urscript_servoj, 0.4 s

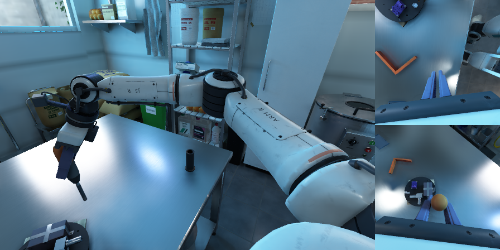R joints 100 29 -98 71 -74 62 164, 639 -93 999, 28 39 -88, 82 -57 1, 34. L joints 63 64 -68 131 -101 95 4, 340 249 878, 1 -1 -100, -87 -50 0, 9. Torso joints 354. Base. Head -46 29. Camera 133 -66 1349, 60 -63 -49, -72 -69 0
servoj([1.7444, 0.5081, -1.7095, 1.2322, -1.2877, 1.0867, 2.8549]) # right
rq_move(188) # right
servoj([1.0928, 1.1143, -1.1929, 2.2793, -1.7641, 1.6553, 0.0694]) # left
rq_move(236) # left
set_torso([0.354])
set_base([0.000, 0.000, 0.0000])
set_head([-0.8046, 0.5105])

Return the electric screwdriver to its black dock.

servoj([1.7837, 0.7437, -1.7262, 1.3507, -1.2497, 1.1190, 2.7773]) # right
rq_move(255) # right
servoj([1.0949, 1.1147, -1.1918, 2.2814, -1.7625, 1.6581, 0.0707]) # left
set_torso([0.353])
set_base([0.000, 0.000, -0.0006])
